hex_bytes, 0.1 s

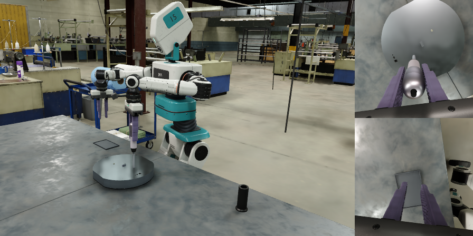R -454 480 1734, 0 100 0, 89 0 46, 30. L -191 444 1255, -1 100 -2, -42 1 91, 36. Base. Camera 1409, 1 27 96, 100 -3 0

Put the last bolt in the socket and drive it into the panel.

800800800800800800C4D800800800800800800FF2800800800
